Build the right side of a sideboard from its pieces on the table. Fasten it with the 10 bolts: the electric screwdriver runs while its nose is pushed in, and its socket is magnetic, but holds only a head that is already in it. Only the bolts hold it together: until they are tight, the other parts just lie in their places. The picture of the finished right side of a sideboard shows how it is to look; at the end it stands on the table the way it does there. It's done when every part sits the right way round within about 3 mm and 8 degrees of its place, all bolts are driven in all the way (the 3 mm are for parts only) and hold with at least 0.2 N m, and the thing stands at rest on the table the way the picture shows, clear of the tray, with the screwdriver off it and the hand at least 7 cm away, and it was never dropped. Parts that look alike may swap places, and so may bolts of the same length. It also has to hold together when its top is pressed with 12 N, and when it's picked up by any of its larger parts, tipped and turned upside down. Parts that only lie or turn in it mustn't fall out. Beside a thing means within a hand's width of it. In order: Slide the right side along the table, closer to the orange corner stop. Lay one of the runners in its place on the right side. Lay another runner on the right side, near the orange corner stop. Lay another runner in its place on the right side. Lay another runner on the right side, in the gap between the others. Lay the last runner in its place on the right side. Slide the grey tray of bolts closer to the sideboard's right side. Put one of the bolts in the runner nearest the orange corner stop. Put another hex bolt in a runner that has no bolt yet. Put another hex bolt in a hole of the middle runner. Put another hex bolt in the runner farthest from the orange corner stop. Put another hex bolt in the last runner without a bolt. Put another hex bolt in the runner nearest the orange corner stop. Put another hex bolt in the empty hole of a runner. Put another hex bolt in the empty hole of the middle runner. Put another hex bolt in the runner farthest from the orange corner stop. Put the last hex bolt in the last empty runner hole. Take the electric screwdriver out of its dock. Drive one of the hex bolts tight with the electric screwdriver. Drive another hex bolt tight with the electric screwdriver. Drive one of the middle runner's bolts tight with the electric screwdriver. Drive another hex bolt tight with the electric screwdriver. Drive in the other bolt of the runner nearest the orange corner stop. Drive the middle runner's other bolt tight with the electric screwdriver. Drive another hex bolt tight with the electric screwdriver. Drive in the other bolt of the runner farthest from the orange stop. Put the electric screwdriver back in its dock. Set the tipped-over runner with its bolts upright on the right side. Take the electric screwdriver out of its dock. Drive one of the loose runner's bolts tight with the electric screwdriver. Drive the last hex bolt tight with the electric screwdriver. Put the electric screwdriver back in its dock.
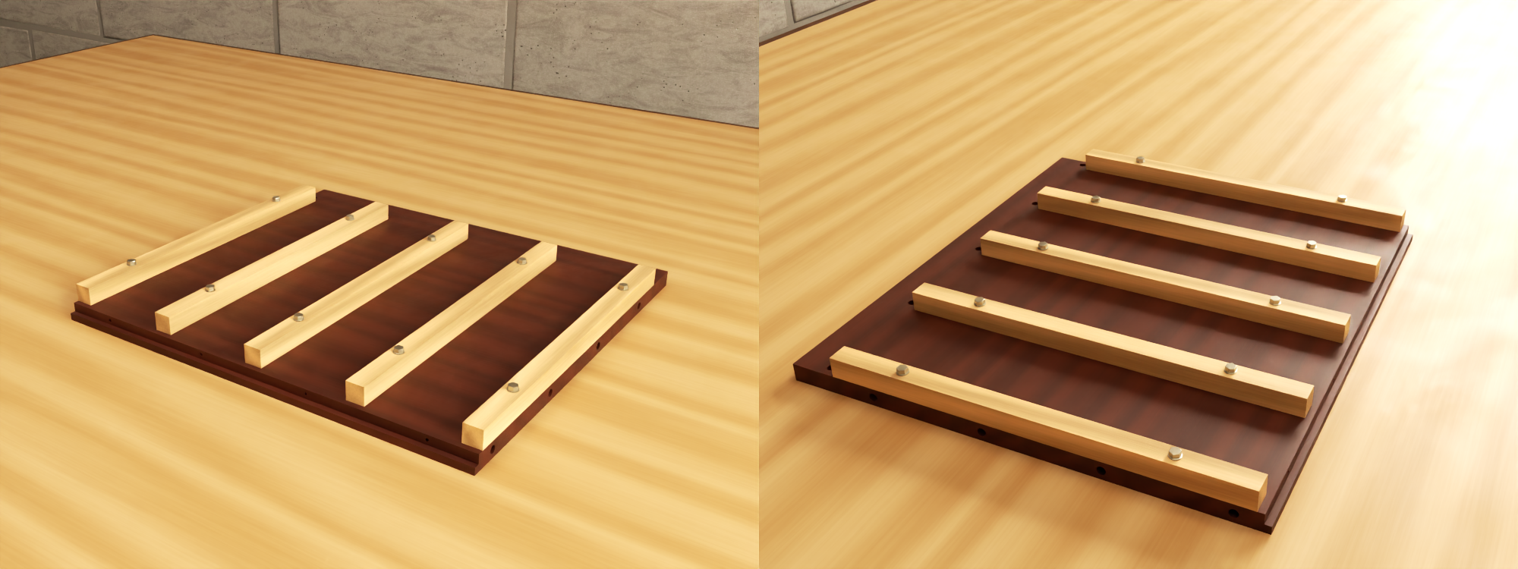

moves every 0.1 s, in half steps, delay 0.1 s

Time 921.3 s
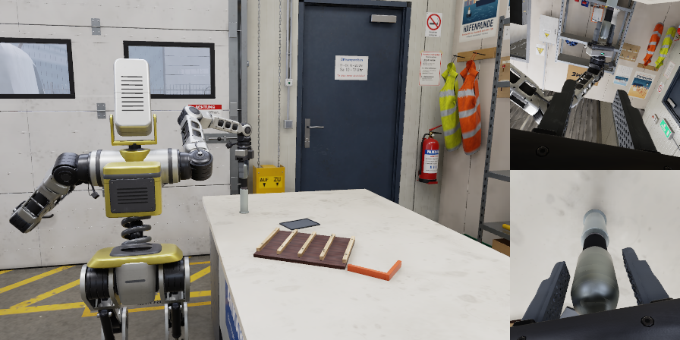C511 R487597721500600500530500595056e433527676 L364588684598499522478500598039e291616608

R500500500500500500460
R500500500500500500460
R500500500500500500460
R498500499500500500490
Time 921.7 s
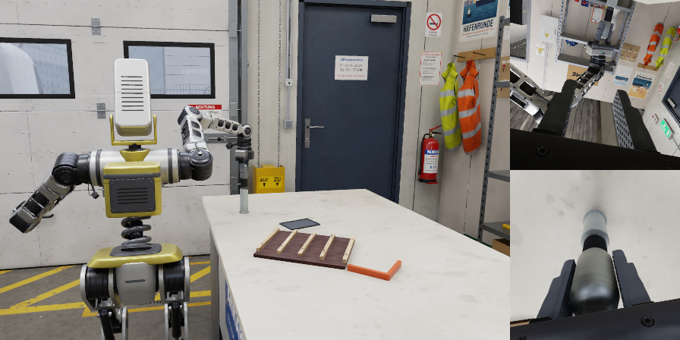C511 R487598721500600500530500595036e433527676 L364588684598499522478500598039e291616608

R498500499500500500490
R500500500500500500490
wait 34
R500494500
R498484499
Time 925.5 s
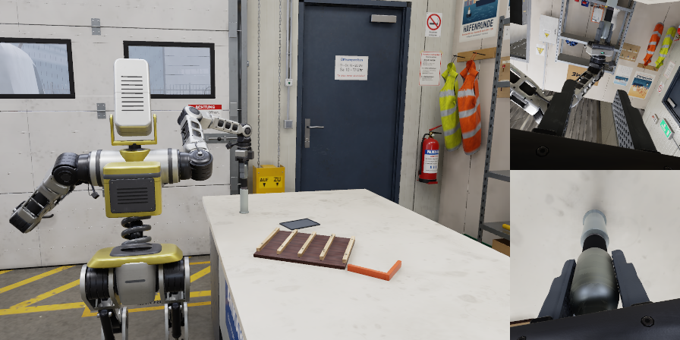C511 R487598721501600500530500595036e433527676 L364588684598499522478500598039e291616608

R498468499
R500452500
R502438501
R500426500
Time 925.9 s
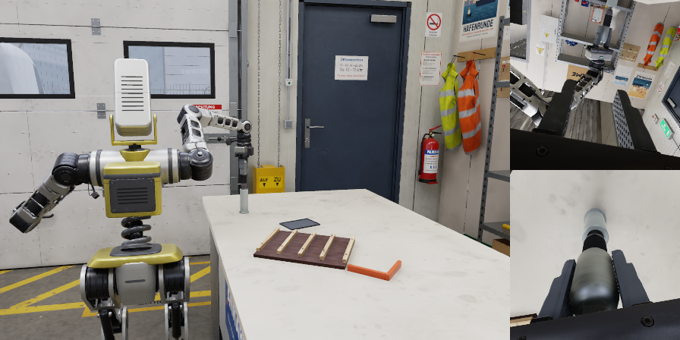C511 R487592721500600500530500595036e433525674 L364588684598499522478500598039e291616608

R500416500
R503414500
R508424496501502496500
R515438494500504490500
